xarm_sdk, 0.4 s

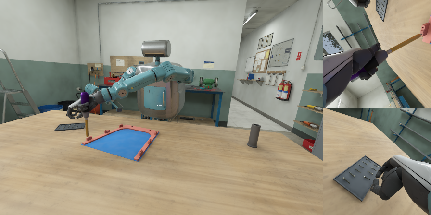R 600 -331 32, 19 22 -96, 78 -63 1, 0, tips 17 37 106, 19 57 108, 6 43 74. L 786 -65 166, 93 -1 -37, 2 100 4, 0, tips 66 -95 79, 21 -31 76, 5 -28 62. Base. Camera 1193 523 353, -89 -39 -24, -41 91 4
right.set_servo_cartesian([600.5, -330.9, 32.3, 179.3, -16.9, 51.2])
right.set_gripper_position(0)
right.move_thumb(17.5, 36.6, 106.1)
right.move_index(18.6, 57.2, 107.8)
right.move_middle(6.4, 43.0, 73.9)
left.set_servo_cartesian([786.1, -65.0, 166.3, 174.4, 68.4, 173.5])
left.set_gripper_position(0)
left.move_thumb(65.8, -95.3, 79.3)
left.move_index(20.9, -30.6, 75.8)
left.move_middle(5.3, -27.6, 62.2)
base.move(0.0, 0.0, 0.0)

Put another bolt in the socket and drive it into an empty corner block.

right.set_servo_cartesian([600.9, -330.8, 32.1, 179.3, -16.9, 51.2])
right.set_gripper_position(2)
right.move_thumb(17.5, 37.3, 106.8)
right.move_index(18.2, 57.1, 108.3)
right.move_middle(6.1, 43.1, 73.6)
left.set_servo_cartesian([786.3, -65.3, 158.4, 174.0, 68.3, 172.9])
left.set_gripper_position(4)
left.move_thumb(64.6, -95.4, 80.1)
left.move_index(21.1, -31.1, 69.4)
left.move_middle(5.5, -32.3, 57.4)
